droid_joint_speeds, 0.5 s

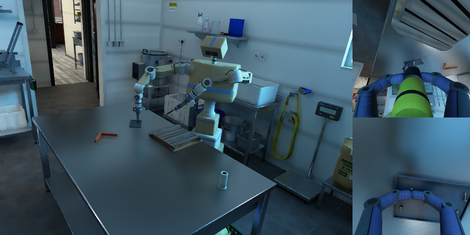R joints 81 55 -112 63 -61 8 69, 384 -524 1, -2 0 -100, 85 53 -1, 0, tips 0 -7 130, 0 7 130. L joints 104 -4 -111 83 -26 11 11, 392 -157 214, 3 -67 -74, 100 7 -2, 23, tips 0 22 130, 0 -18 129. Torso joints 494. Base. Camera 2215 505 894, -87 -32 -37, -37 93 7

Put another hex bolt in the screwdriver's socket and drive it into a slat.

[-0.01, 0.02, 0.01, 0.02, 0.02, 0.00, 0.00, 1.00, 0.000, -0.002, 0.004, 0.000, 0.001, 0.004, 0.00, 0.00, 0.00, 0.00, 0.00, 0.00, 0.00, 0.93, 0.000, 0.000, 0.000, 0.000, 0.000, 0.000, 0.000, 0.000, 0.000, 0.000]
